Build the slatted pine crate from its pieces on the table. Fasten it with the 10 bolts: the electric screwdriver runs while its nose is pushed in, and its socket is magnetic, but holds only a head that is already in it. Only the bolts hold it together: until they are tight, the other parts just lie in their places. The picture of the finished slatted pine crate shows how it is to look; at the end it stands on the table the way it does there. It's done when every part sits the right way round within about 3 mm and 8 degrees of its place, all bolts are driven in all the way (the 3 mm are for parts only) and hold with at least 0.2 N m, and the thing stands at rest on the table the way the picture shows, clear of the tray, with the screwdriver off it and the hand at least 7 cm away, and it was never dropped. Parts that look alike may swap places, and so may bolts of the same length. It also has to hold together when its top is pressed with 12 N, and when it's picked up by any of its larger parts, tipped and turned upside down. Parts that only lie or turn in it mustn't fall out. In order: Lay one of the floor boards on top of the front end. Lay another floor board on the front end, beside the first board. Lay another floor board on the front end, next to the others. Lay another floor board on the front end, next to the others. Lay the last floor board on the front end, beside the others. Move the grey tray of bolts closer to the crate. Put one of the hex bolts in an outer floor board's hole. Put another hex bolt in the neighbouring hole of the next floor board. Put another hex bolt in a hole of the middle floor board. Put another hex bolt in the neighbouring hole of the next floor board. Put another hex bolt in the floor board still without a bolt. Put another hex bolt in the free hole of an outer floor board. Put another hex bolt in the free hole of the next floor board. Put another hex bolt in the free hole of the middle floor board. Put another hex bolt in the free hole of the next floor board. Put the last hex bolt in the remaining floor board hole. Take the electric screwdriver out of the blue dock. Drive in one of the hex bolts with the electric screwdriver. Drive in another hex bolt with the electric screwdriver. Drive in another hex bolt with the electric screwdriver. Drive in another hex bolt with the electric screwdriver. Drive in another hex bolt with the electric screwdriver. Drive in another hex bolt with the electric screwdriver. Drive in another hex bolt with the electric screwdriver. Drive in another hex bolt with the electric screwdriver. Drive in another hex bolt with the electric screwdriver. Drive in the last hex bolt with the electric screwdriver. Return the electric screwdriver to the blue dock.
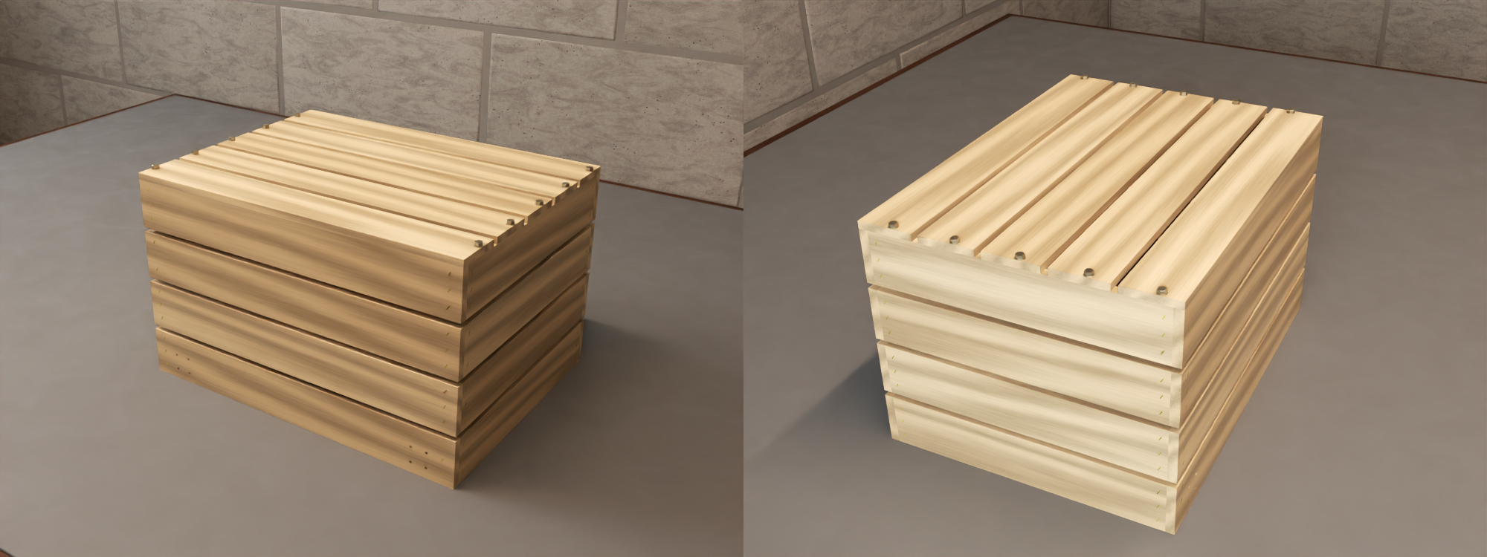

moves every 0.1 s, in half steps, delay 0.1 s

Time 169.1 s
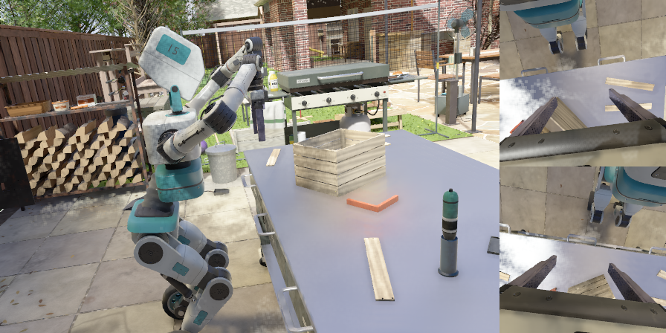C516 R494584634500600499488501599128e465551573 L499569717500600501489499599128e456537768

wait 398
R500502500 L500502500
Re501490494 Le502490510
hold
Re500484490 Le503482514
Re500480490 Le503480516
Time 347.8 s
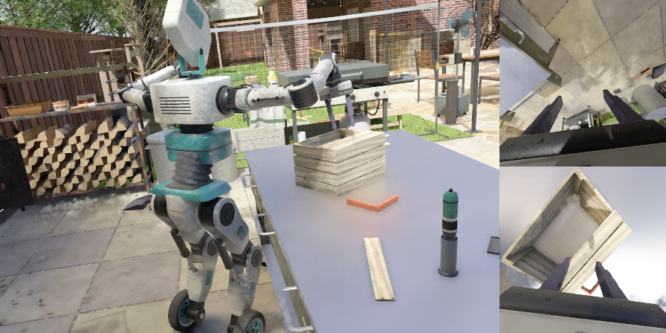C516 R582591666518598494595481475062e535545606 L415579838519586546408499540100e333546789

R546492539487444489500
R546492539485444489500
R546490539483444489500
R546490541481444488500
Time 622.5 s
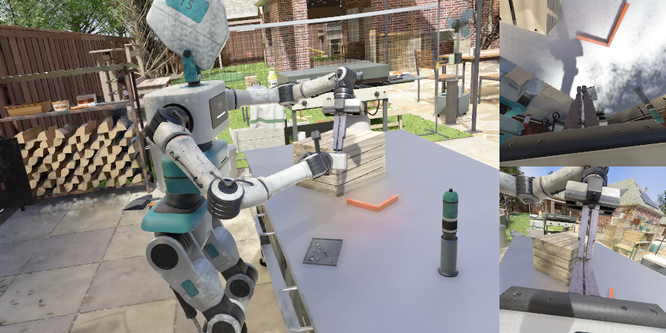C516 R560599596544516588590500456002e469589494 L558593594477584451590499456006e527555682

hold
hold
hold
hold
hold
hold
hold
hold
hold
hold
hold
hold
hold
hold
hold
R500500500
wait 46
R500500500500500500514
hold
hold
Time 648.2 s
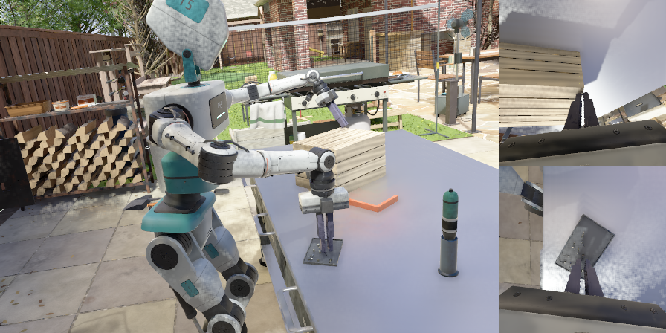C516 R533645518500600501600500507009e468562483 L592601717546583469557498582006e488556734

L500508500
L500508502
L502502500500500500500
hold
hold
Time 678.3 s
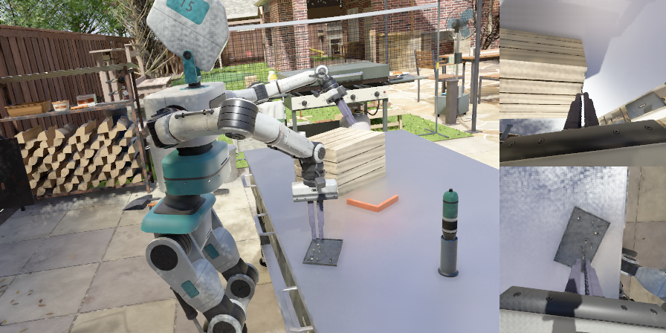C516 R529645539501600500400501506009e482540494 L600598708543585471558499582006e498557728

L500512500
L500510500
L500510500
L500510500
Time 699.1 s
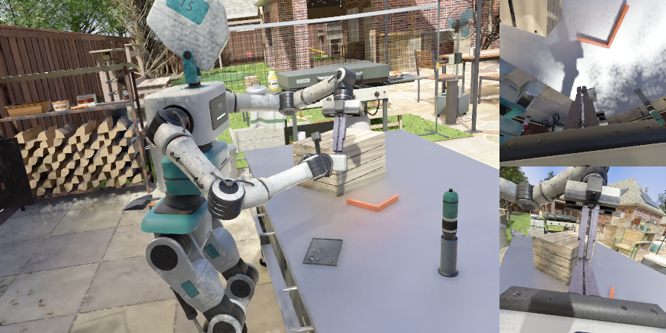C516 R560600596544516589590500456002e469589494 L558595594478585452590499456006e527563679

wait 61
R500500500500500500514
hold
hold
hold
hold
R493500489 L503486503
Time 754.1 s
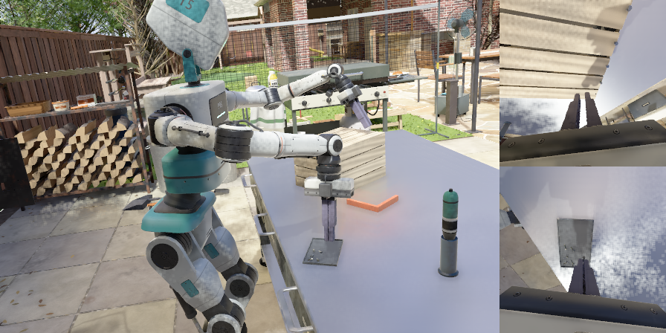C516 R537634523497600493590500457002e477552488 L605595673539588473564496576012e512561713

R527452592545502480500 L447488411506546509500
R527450594544502478500 L450488413506546507500
R527450594544500478500 L450488413504546507500
R527446594544500478500 L448486413501546506500
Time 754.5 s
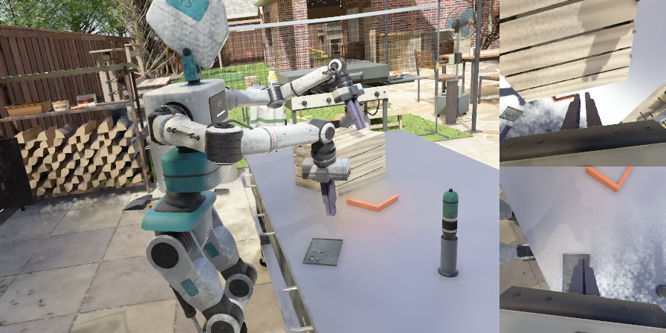C516 R542625541511597521590499457002e473552485 L595592656525591466585496553012e515559709

R527446592545500480500 L448486413499546504500
R525444593545500480500 L448484413497546505500
R525444593544500478500 L447486411497546505500
R525442593544500478500e493522497 L447486411495546503500
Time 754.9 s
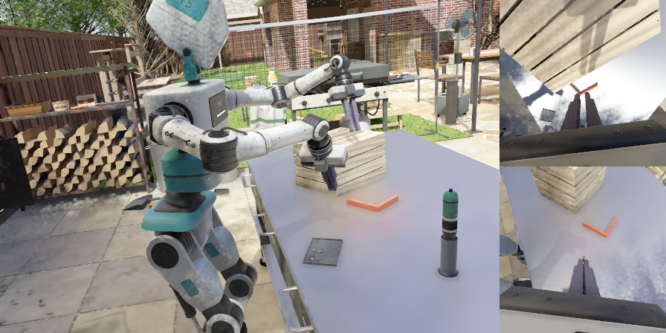C516 R548612561525582551590500456002e470556483 L583589637509591460598500520012e520558701

R524442591545500480500 L448484413492546502500
R526448590539500481500 L448484415492546502500
R528458588533500484500 L448486415490546502500
R527474576524502488500 L449492417488544503500
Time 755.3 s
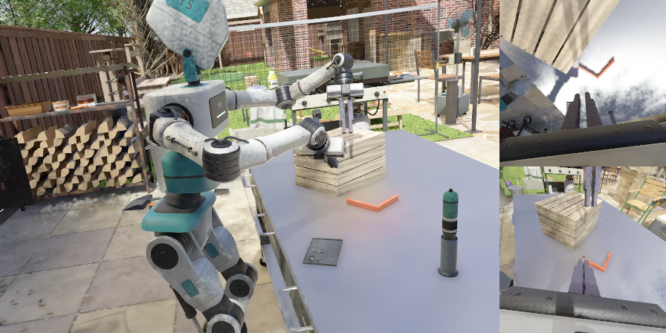C516 R554599584536556575590500456002e472563486 L570585615490589455598501480012e525558688

R527488564515502493500 L451498419488540501500
R521498549507500496500 L460510429492530500500
R515504531 L469522445494520501500
R510506516 L480528464496510501500
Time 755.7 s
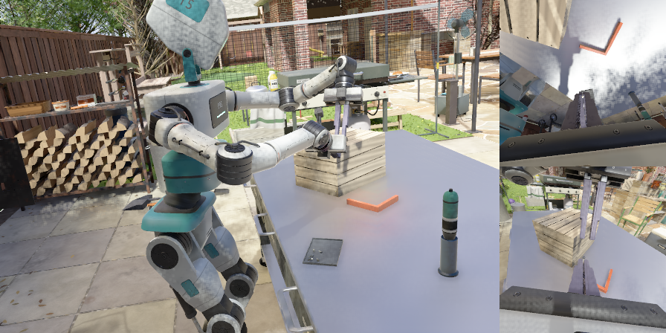C516 R559598594538549578590500456002e477566490 L562586601479586453591500458012e527559680

L489526478
R500500500 L495516489
hold
hold
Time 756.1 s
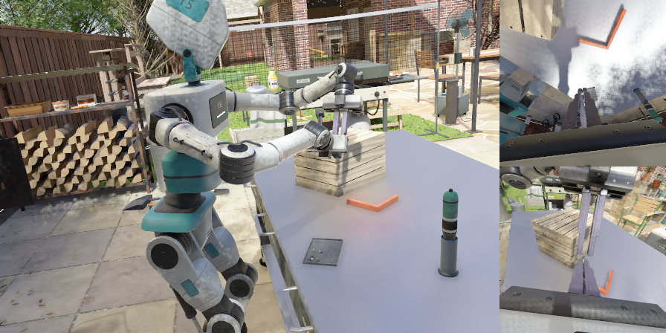C516 R560598596538549578590500456002e479566492 L559591597477585453590499456012e527562678

hold
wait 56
L497506495
L493512489
L493512489
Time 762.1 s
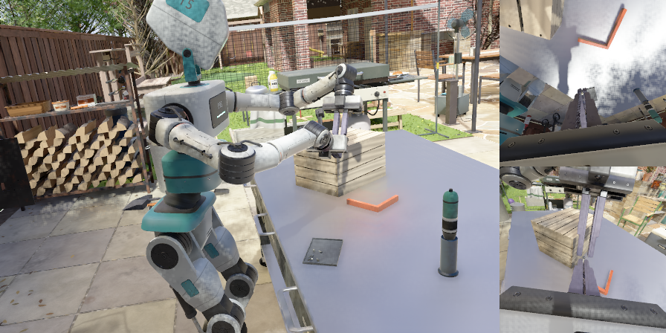C516 R560598596538549578590500456002e479566492 L559591596477585453590499456012e527563677

L496508493
L497504497
hold
hold
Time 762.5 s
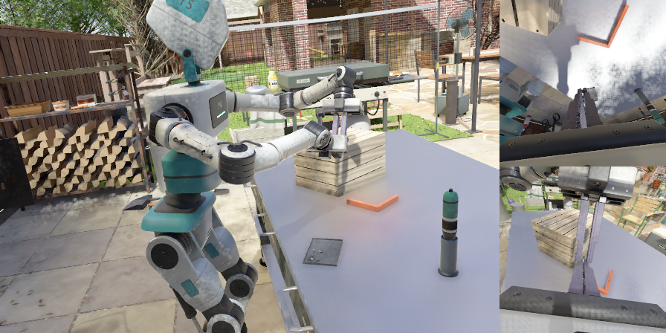C516 R560598596538549578590500456002e479566492 L558593594477585453590499456012e527564677

L500500502500500500488
hold
L500500500
hold
hold
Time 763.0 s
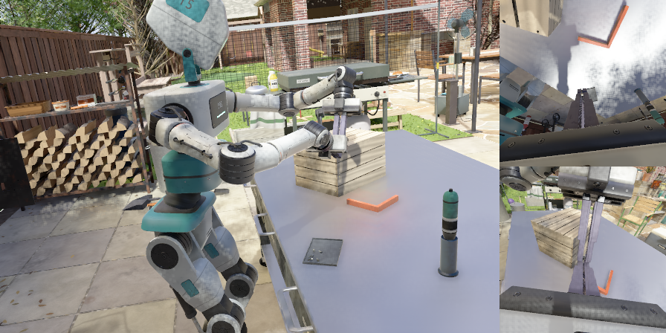C516 R560598596538549578590500456002e479566492 L558593595477585453590499456006e527564677

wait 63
R500500500500500500514
hold
hold
hold
hold
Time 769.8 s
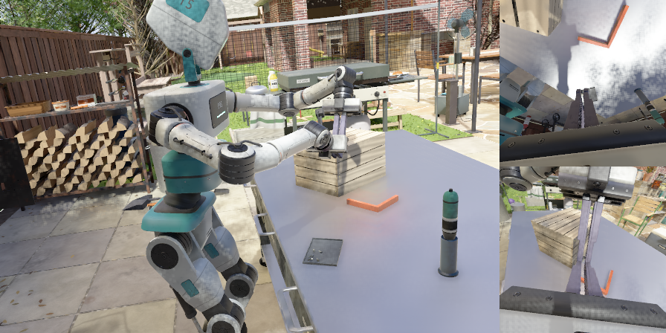C516 R560598596538549578590500456016e479566492 L558593595477585453590499456006e527564677

hold
R496498493 L502492502
R488494476500500498500 L505474505500498500500
R480498457492494493500 L515466519502490500500
R473512443477484487500 L535474547508474500500
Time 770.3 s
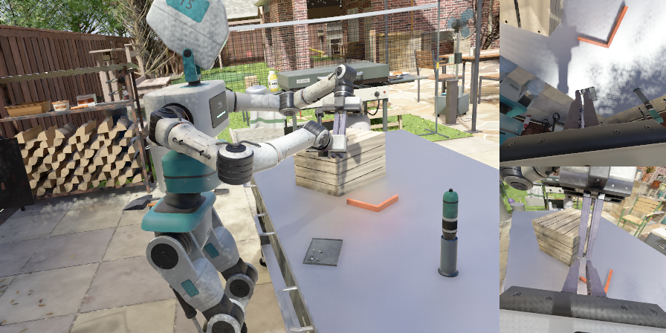C516 R559598593539549578590500456016e477566490 L559591595477585452590499456006e527563677

R474524438465476481500 L553486572510462500500
R477532442460470476500e482480484 L560496583512456499500
R477536444460466476506 L561500583512456499500e490494539
R478536446460466478500 L561500583510456500500
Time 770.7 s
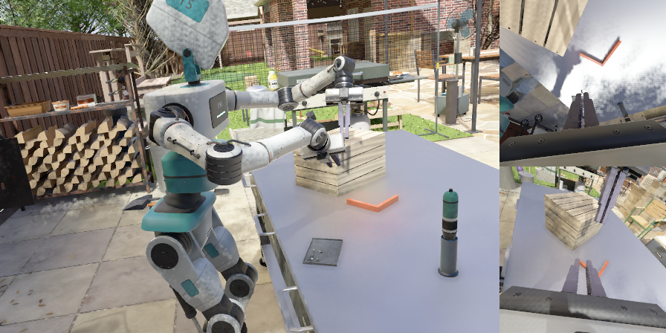C516 R553602580534561571594478474016e471563485 L569587609490588454598501481006e526559685

R478538446458464479500 L561502583508454498500
R478534446461462480500 L564498584507454496500
R477534444461460482500 L564498584505454497500
R477536444462458484500e497482497 L564498584503454497500
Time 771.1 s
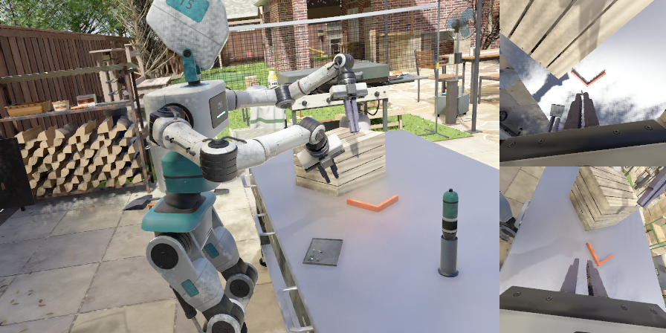C516 R547611567527577557590458515022e469560483 L585587630508591460598500520006e523557695

R477534444462458488500 L563500582503454497500
R479532441465456489500 L564500584501452496500
R477536442465454491500 L564500584499452494500
R479534443465454491500 L562498585496454493500
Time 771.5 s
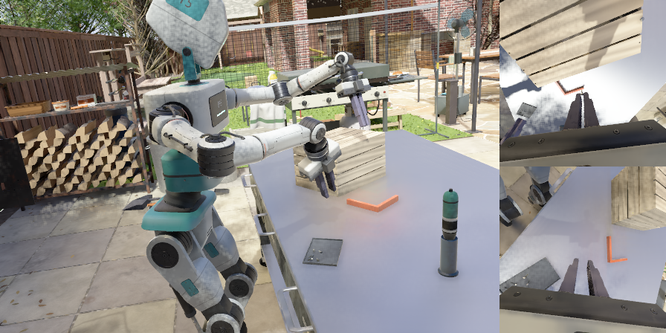C516 R542618554518589542573459554022e468558482 L599587648523591467584498554006e521555700

R479532443468452493500 L562496585496454493500
R479532441469450497500 L562496585494454493500
R479530441469450501500 L561502583494456493500
R477530442470450503500 L559510579494460491500
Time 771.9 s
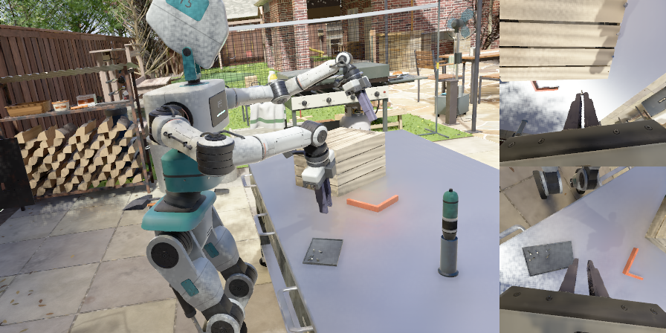C516 R538625543511596526549471582022e468557482 L611586665536589473564498577006e520554703

R479532443472450502500 L549522565494466491500
R479538443474450504500 L532538544497476495500
R483544451477456505500 L517544523499486496500
R488554464483468506500 L507540511500494498500
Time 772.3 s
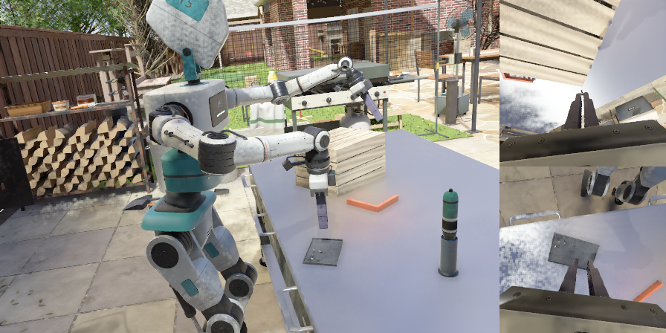C516 R533634529502600506509494599022e469557483 L622592680547586480541499591006e519556704

R491554479491482504500e508510507 L501526504
R496544491496492501500 L500512498
R500526498
hold
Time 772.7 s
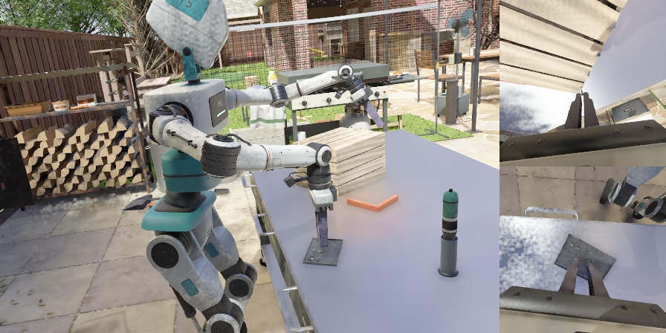C516 R531643525499600500497500600022e470559484 L622597681548586481540499592006e518558705

R500502500
hold
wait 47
L500504502
L500508502500500498500
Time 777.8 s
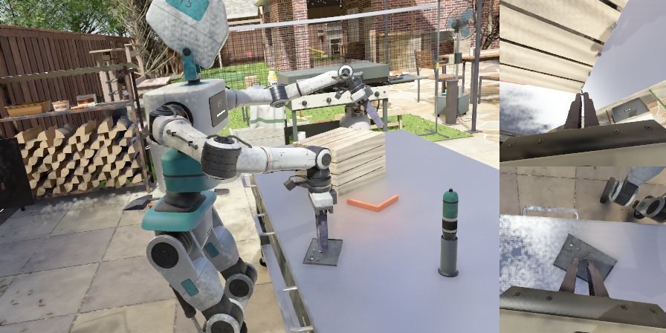C516 R531645525499600500497500600022e470560484 L622597680548586481540499592006e518558705

L500510500
L500508500
L500508500
L500510500
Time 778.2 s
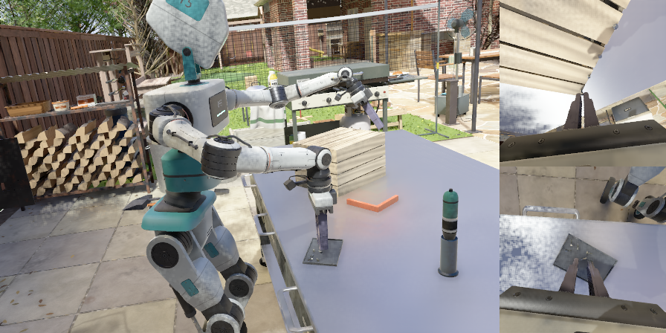C516 R531645525499600500497500600022e470560484 L622599681549585480540498592006e517559705

L500510500
L500512500
L500510500
L500510500
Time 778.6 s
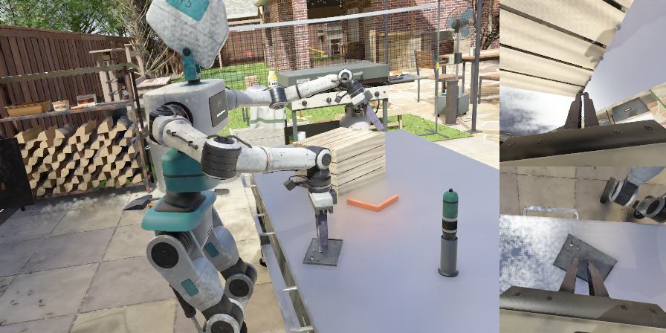C516 R531645525499600500497500600022e470560484 L622601680549585480540498592006e517560705

L500514500
hold
L498514500
hold
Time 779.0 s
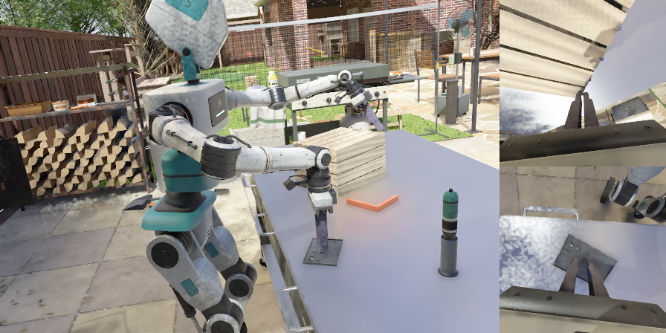C516 R531645525500600500497500600022e470560484 L622601680549585480540498592006e517561706

L498516502
L501514504
L500516502
hold
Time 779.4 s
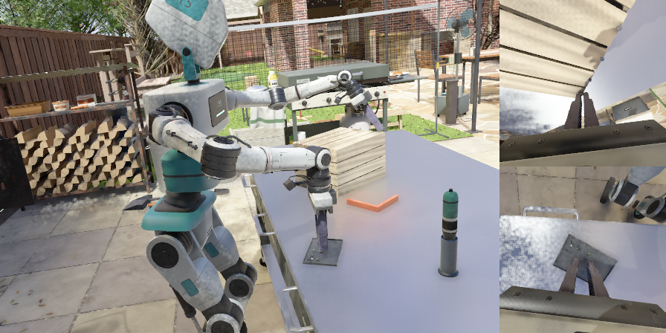C516 R531645525500600500497500600022e470560484 L622601680549585480540499592006e517561706

hold
hold
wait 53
R500502502498494500500 L500514502
R500506502498488500500 L500512502
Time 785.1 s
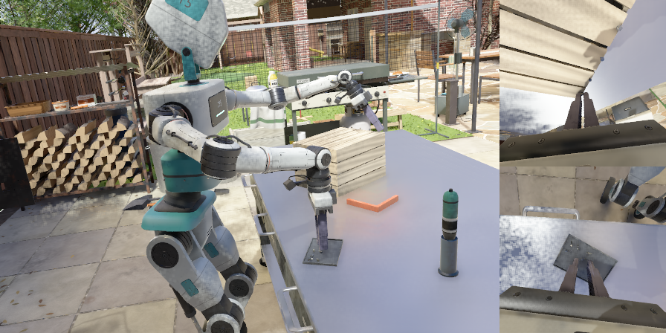C516 R531645525500600500497500600022e470560484 L622601680549585480540499592006e517561706

R503508503500480500500
R503510503500474500500
R501510506500474500500
R501510506500478500500
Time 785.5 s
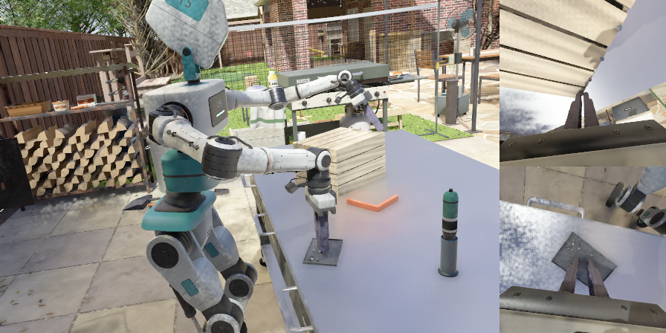C516 R531647525500600499478501598022e471561485 L622601680549585480540499592006e517561706

R501510504500482500500
R500512500500486500500
R502514500
R502514500
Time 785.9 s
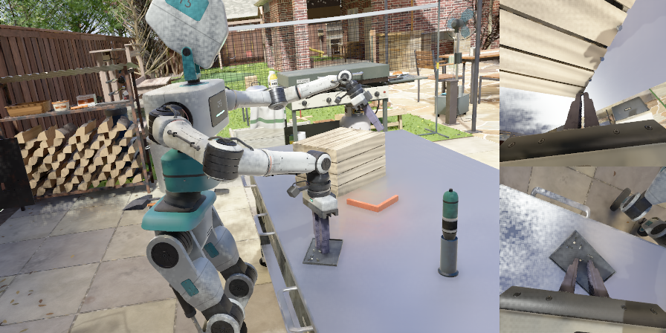C516 R531649526500600499468501595022e472562485 L622601680549585480540499592006e517561706

hold
R500504500
hold
R500504500500500500478 L500512502500500502514
L500512502500500502506
hold
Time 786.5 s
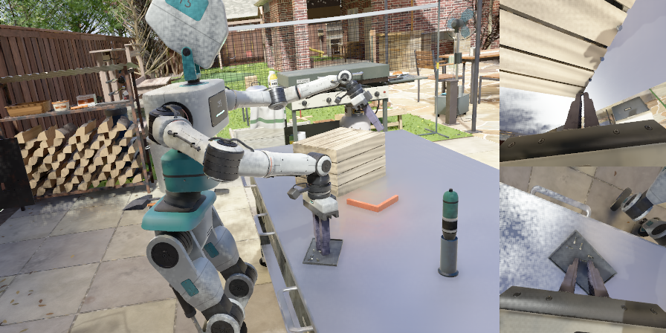C516 R531650526500600499468501595022e472562485 L622601680549585480540499592006e517561706

hold
hold
hold
hold
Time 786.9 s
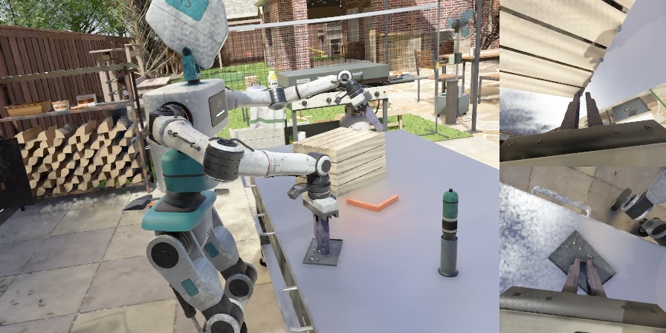C516 R531650526500600499468501595015e472562485 L622601680549585480540499592012e517561706

hold
hold
hold
hold
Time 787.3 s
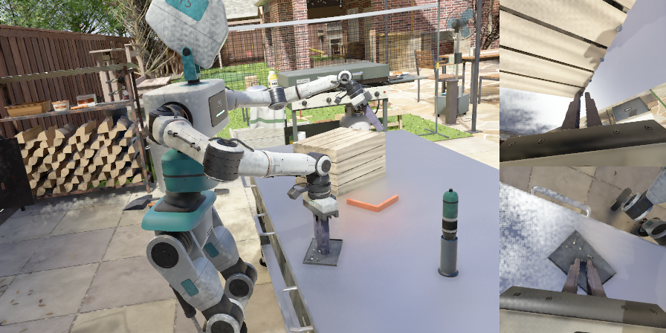C516 R531650526500600499468501595015e472562485 L622601680549585480540499592012e517561706

hold
hold
hold
hold
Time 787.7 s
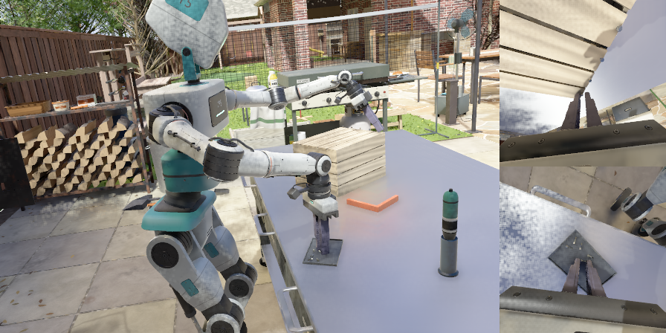C516 R531650526500600499468501595015e472562485 L622601680549585480540499592012e517561706

hold
hold
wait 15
R502500502
R509490502
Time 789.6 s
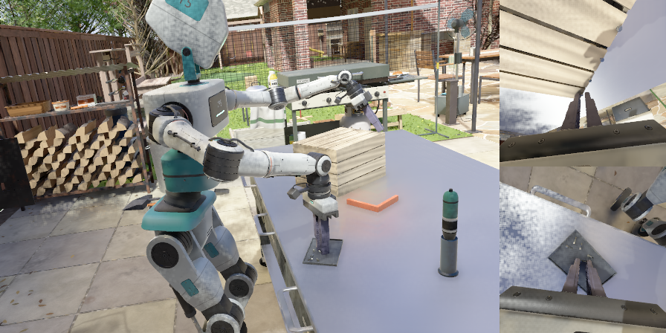C516 R531650526500600499468501595015e472562485 L622601680549585480540499592012e517561706

R513486503
R515496505
R513508505
R507512503
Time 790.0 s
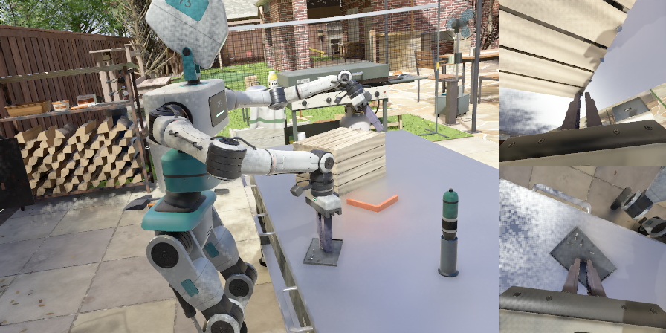C516 R534649527500600499468501595015e474562487 L622601680549585480540499592012e517561706

R502510500500500500515
R500506500500500500508
hold
hold
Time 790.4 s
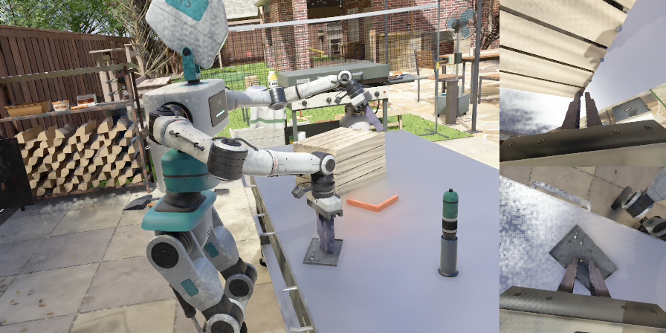C516 R534650527500600499468501595030e474562487 L622601680549585480540499592012e517561706

hold
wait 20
R500502500
R500490500500504500500
R500478502500512500500
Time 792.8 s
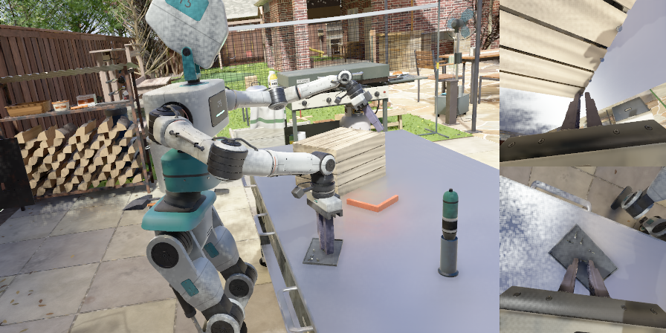C516 R534650527500600499468501595023e474562487 L622601680549585480540499592012e517561706

R502476502500528500500
R500484500500544500500
R500492500500554500500
R498496502500558500486
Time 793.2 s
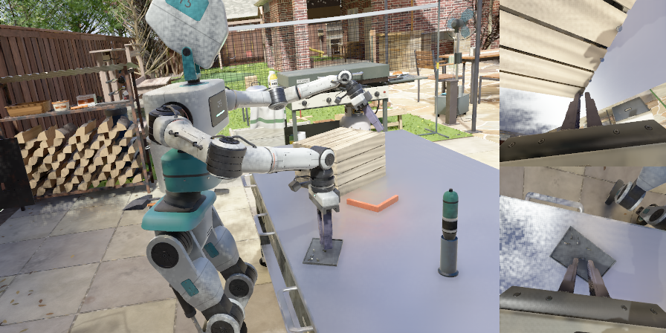C516 R534645527500600499494501600023e473561486 L622601680549585480540499592012e517561706

R498496502500560502500
R500494500500560502500
R500496502500560500500
R500496502500558500500e500494498
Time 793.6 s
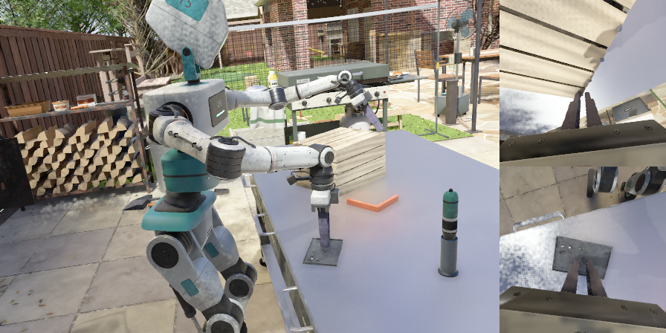C516 R534644527499600500533501594008e473561486 L622601680549585480540499592012e517561706

R500496500500558500500
R500496500500560500500
R498496502500560500500
R498496502500558500500
